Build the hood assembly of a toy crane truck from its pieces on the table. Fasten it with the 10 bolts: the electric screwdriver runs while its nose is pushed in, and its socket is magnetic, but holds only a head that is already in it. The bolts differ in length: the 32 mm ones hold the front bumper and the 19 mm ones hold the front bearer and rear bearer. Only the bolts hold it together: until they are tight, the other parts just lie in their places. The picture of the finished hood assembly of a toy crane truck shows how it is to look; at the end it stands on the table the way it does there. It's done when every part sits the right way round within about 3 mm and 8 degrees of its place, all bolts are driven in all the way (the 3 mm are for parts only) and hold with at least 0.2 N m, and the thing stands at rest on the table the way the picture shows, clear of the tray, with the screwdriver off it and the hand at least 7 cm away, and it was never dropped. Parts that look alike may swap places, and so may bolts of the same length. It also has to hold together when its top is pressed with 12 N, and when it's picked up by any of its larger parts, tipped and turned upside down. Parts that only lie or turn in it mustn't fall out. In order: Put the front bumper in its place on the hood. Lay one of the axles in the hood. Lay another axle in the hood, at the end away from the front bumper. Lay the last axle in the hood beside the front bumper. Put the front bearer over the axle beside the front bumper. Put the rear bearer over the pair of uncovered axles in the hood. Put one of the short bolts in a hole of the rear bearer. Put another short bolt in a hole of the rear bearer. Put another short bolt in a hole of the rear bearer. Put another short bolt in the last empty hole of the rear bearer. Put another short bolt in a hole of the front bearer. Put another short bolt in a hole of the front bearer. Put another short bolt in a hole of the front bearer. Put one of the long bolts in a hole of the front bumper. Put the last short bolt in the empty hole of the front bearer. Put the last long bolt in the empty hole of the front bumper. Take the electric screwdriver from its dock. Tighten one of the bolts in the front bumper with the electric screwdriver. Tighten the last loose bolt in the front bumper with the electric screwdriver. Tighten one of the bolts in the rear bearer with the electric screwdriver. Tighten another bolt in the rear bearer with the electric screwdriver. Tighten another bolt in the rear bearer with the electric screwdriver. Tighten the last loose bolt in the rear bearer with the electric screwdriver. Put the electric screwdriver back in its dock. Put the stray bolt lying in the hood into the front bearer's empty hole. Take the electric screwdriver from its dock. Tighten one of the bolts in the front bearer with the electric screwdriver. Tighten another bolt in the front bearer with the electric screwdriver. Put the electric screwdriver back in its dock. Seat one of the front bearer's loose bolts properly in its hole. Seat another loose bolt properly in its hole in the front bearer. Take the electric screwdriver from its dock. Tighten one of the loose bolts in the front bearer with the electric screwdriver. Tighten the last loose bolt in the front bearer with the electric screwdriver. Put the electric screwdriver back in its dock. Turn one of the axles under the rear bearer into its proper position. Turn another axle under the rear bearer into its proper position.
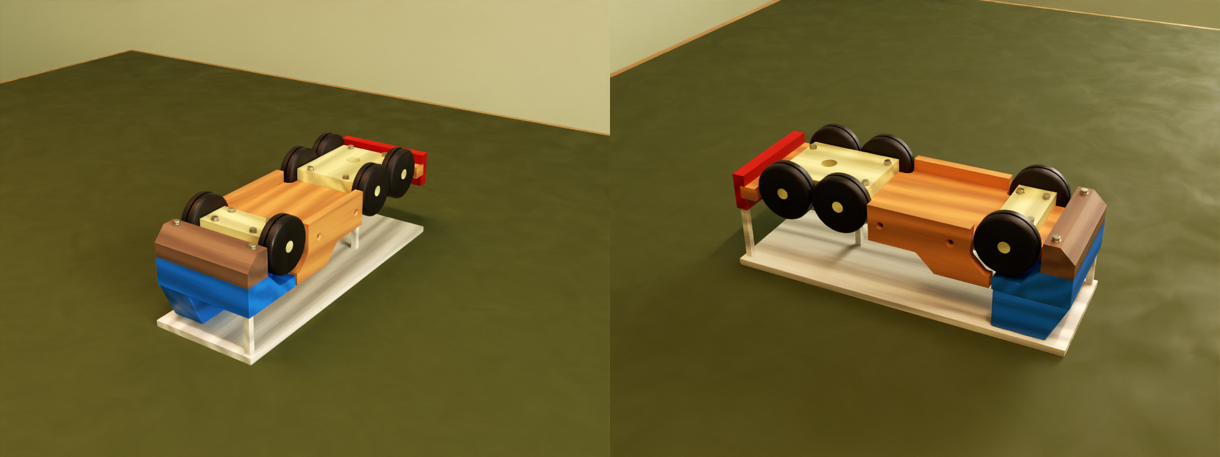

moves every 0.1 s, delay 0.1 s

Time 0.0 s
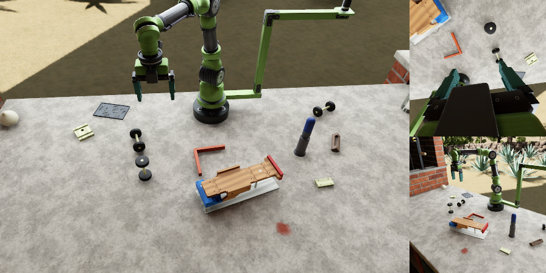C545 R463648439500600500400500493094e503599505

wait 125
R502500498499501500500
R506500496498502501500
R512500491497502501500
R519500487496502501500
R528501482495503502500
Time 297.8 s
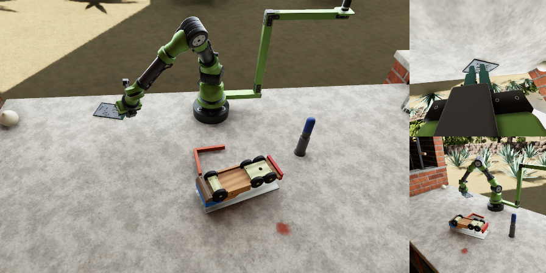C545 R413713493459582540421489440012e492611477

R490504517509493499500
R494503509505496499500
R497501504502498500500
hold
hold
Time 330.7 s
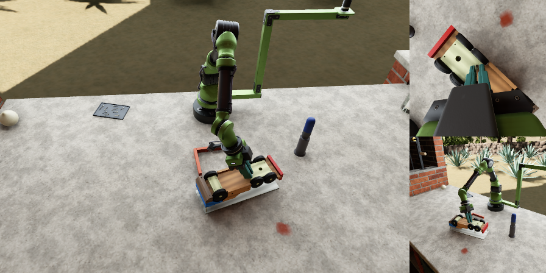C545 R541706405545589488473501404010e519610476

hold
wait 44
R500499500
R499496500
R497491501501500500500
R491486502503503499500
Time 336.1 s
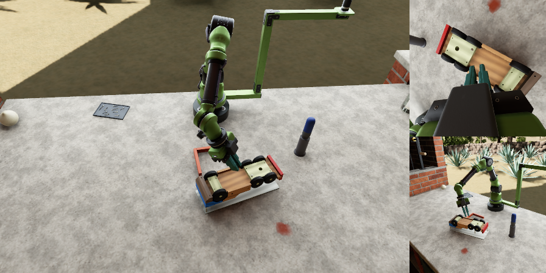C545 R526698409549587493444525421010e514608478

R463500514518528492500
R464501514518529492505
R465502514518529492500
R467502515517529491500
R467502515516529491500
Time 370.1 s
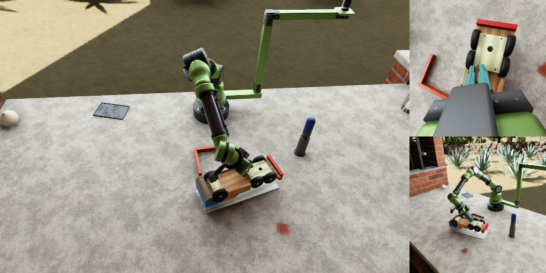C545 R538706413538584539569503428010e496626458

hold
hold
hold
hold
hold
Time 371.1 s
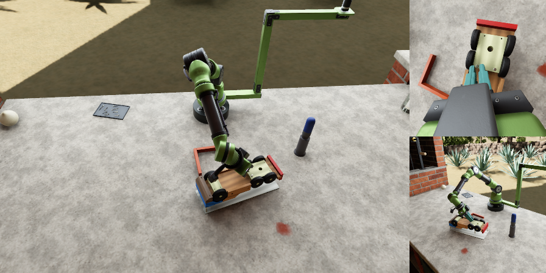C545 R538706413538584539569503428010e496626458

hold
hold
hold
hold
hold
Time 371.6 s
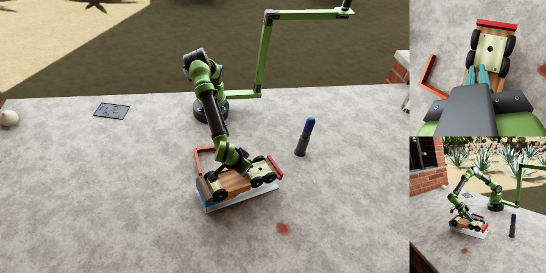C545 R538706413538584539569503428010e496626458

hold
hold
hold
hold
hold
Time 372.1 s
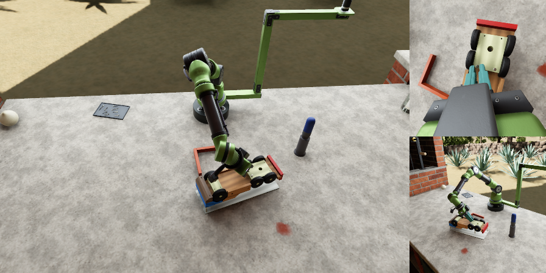C545 R538706413538584539569503428010e496626458

hold
hold
hold
hold
hold
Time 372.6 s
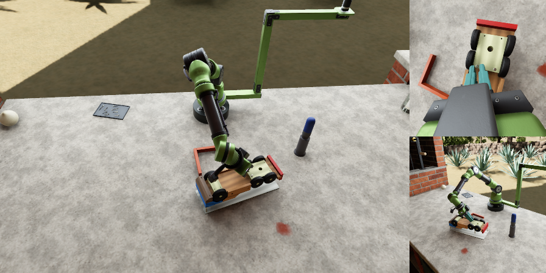C545 R538706413538584539569503428010e496626458

hold
hold
hold
hold
hold
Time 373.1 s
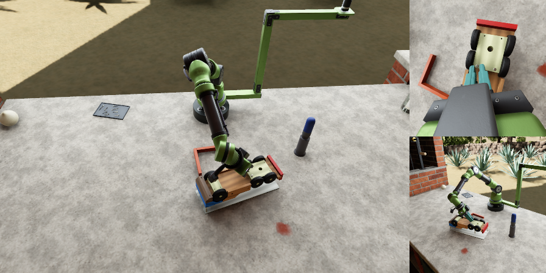C545 R538706413538584539569503428010e496626458

hold
hold
R499496499
R498492498
R494486497499501501500
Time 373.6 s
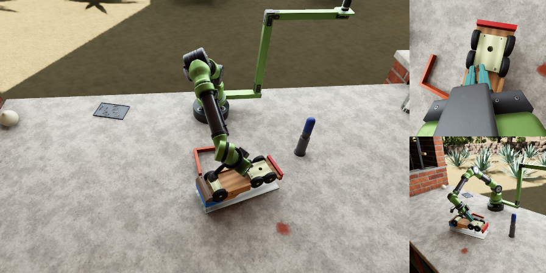C545 R538704412538584539569503428010e496626458

R487481496498501502500
R473481494496503505500
R461485494494505507500
R452491495493505509500
R449496496493505510500
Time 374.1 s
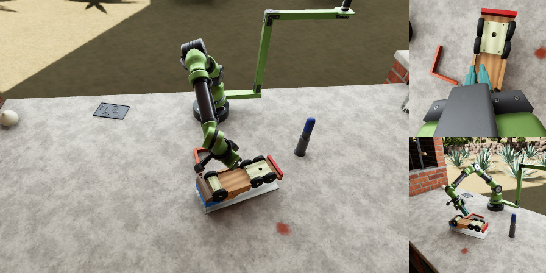C545 R522696409531590530564503424010e493620465

R447499499494506510500
R447500501494506509505
R447502504493506509500
R448504506493505510500
R448505509494505510497
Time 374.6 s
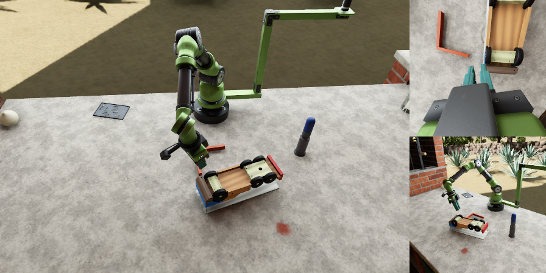C545 R496696410519597517556503417015e489615473

R448504512495505509500
R449503515495505509500
R450503517495505509500
R451504519495505509500
R452504522496505509500
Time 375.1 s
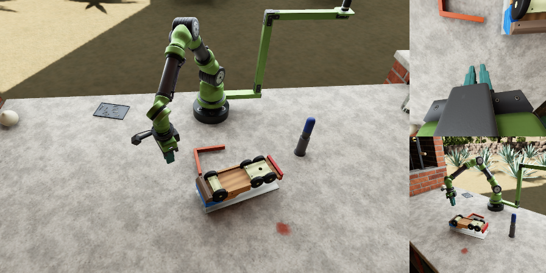C545 R469699418503600506547504412012e486610482

R454503524496505509500
R455504526496505509500
R456504528496505509500
R457504530496505510500
R459503533496505510500
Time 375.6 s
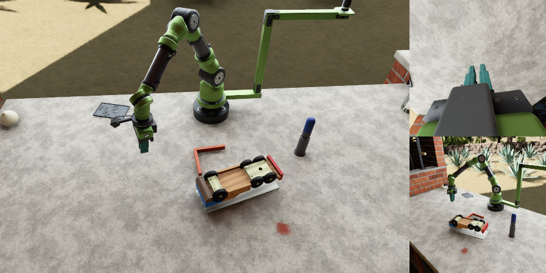C545 R444701432487599499538504408012e486607491

R461502536496505509500e507494512
R463502538497506509500
R466502538497505509500
R467503540497505509500e506496509
R469503542497505510500
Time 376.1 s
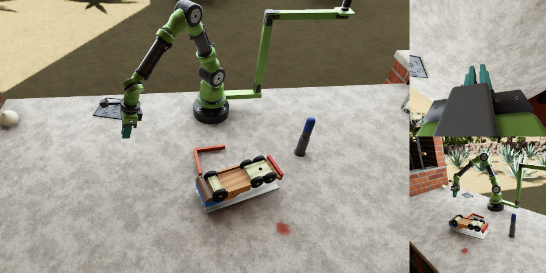C545 R424702451470595494528503404012e488604498

R473503543497506510500
R475504546497506510500e504497508
R478505547498505510500
R482505548498505510500
R485507550498506510500
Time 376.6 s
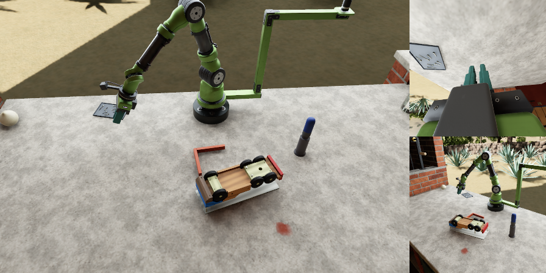C545 R410705478451587493517502402012e491602503

R488509549498506510500
R492513547498506509500
R495515545499505509500
R498518542499505509500
R500521540499505509500
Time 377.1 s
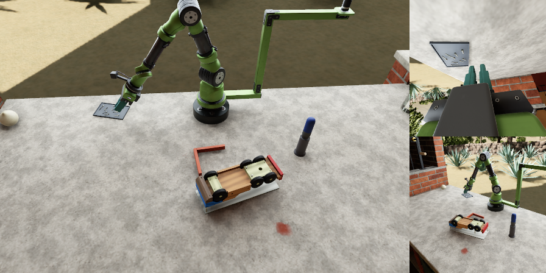C545 R406711501438578495508501400012e489603500

R502522533500504508500
R503521525500503506500
R503516516500502504500
R502510509e486509497
R501505503
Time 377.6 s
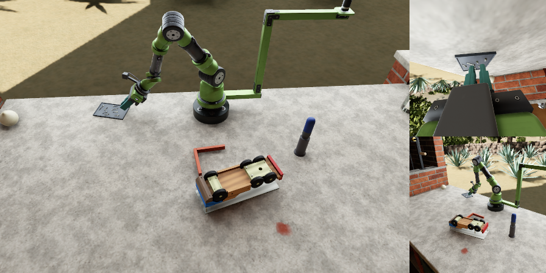C545 R407721515429571499502500400012e474612490

R500502501
hold
hold
hold
hold
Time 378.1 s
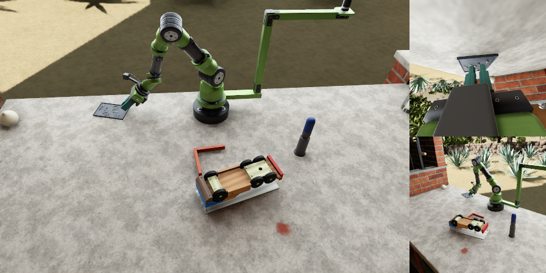C545 R407722515429571499502500400012e473613490

hold
hold
hold
hold
hold
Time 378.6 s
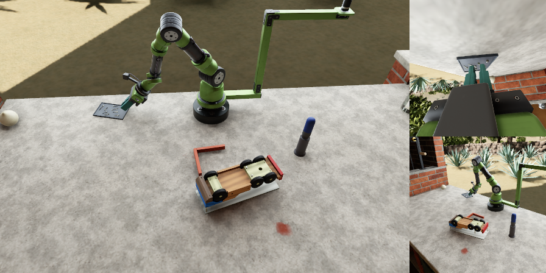C545 R407722515429571499502500400012e474613490

hold
hold
hold
hold
hold
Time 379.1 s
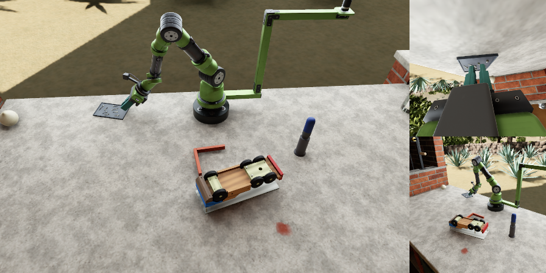C545 R407722515429571499502500400012e474613490

hold
hold
hold
hold
hold
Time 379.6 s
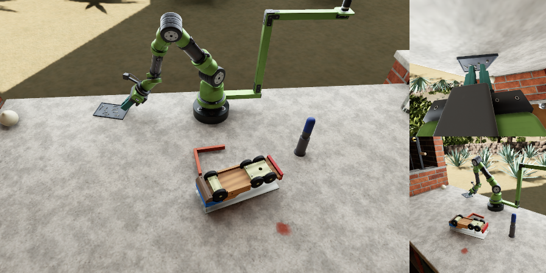C545 R407722515429571499502500400012e474613490

hold
hold
hold
hold
hold
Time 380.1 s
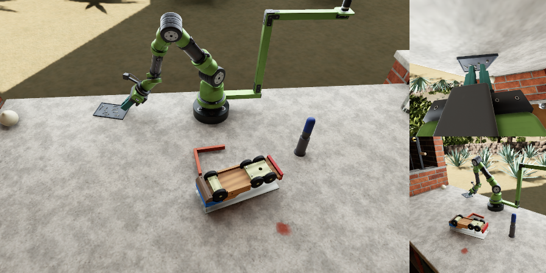C545 R407722515429571499502500400012e474613490

hold
hold
hold
hold
hold
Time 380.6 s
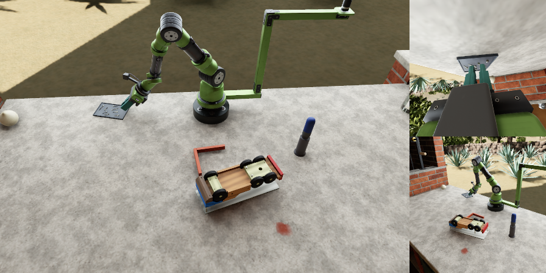C545 R407722515429571499502500400012e474613490

hold
hold
hold
hold
hold
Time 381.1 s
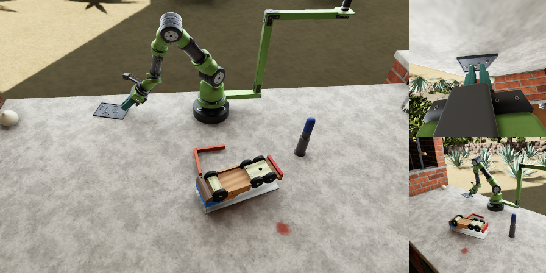C545 R407722515429571499502500400012e474613490

R498501500
R495501499
R489502499
R483503499
R479504499
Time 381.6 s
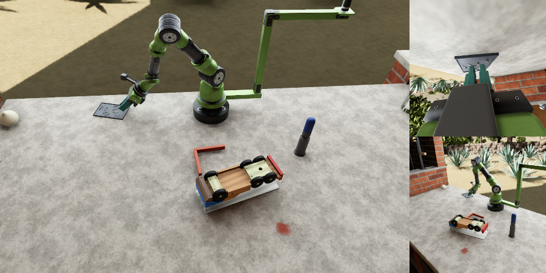C545 R403723515429571499502500400012e471614489

R479505499e488512492
R485506499
R493508499
R498507500
R500505500
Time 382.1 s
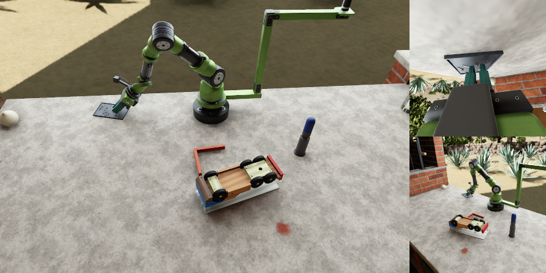C545 R396726515430571499502500400012e466620486

hold
R500501500500500500488
hold
hold
hold
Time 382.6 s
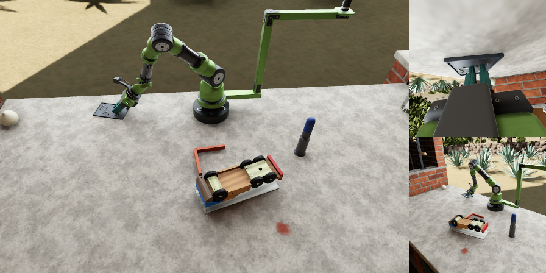C545 R396727515429571499502500400012e465620486

hold
hold
hold
hold
hold
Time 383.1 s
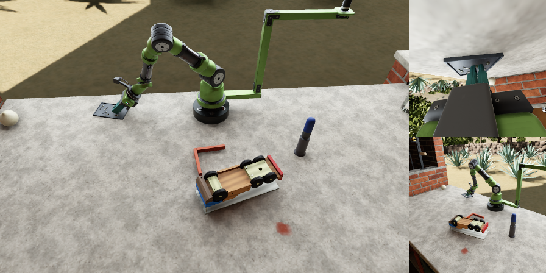C545 R396727514429571498502500400006e465620486

hold
hold
hold
hold
hold
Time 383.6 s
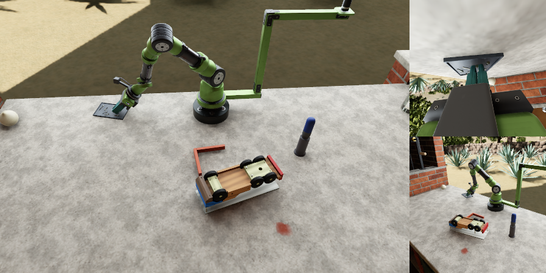C545 R396727514429571499502500400006e465620486

hold
R500498501
R500494501500501500500
R500492500500506500500
R501494500500514500500
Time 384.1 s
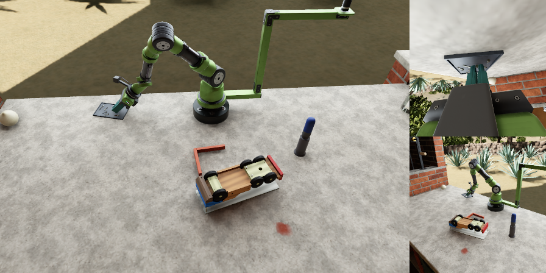C545 R396725515429571500500500400006e466619486

R500497501500522500500
R500499501501526500500
R501501500501523500500
R501503499500515501500
R501506500500508501500
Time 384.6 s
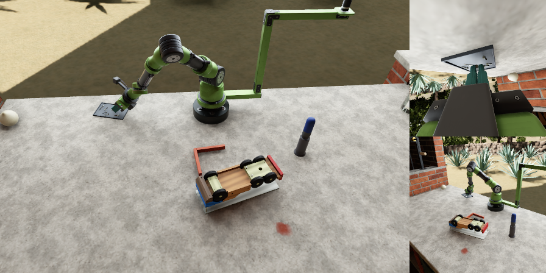C545 R397725515435570527462500408006e475624470

R501506501500504500514
R500505500500501500505
hold
hold
hold
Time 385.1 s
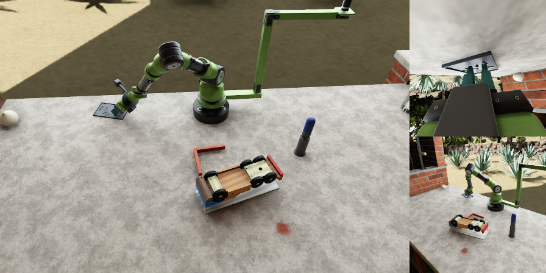C545 R397727515435570530459500409020e474627468

hold
hold
hold
hold
hold
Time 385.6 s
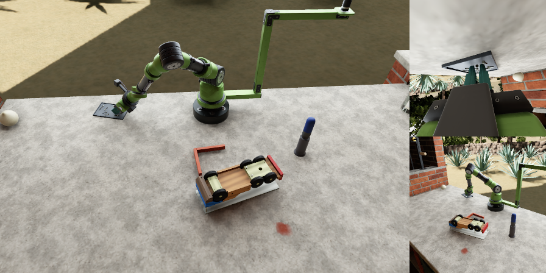C545 R397727515435570529459500409011e474627468

hold
hold
hold
hold
hold
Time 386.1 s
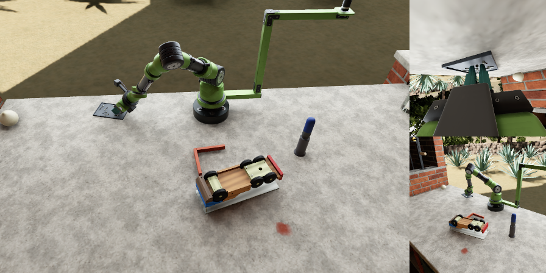C545 R397727515435570529459500409011e474627468

hold
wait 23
R500497500
R500493500
R502489494498499501500
R505486485495497504500
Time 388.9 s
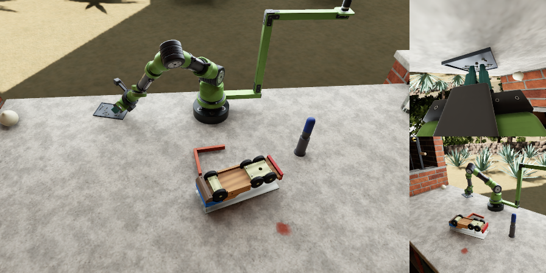C545 R397724514435570528459499409011e476624469

R513486479496497509500
R521487479500498515500
R524494489506501515500e540531454
R523501503511504511500
R517505508510504506500
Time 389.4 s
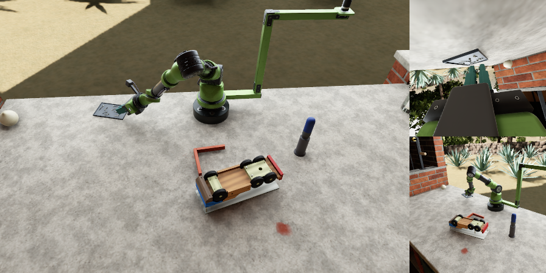C545 R407720507422554531461495408011e493633453

R510505506507503503500
R504504503
hold
hold
hold
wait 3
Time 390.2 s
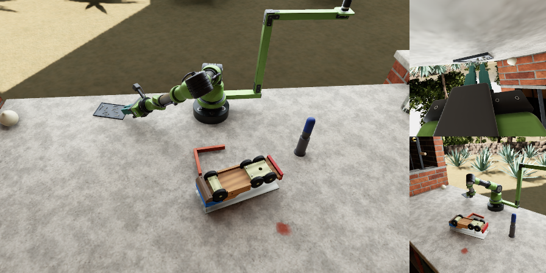C545 R410721509421550536459500409011e497641448

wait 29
R499500501
R497501502500501500500
R493502503
R487504506500502500500
R483505508500503500500
R482504508500504500500
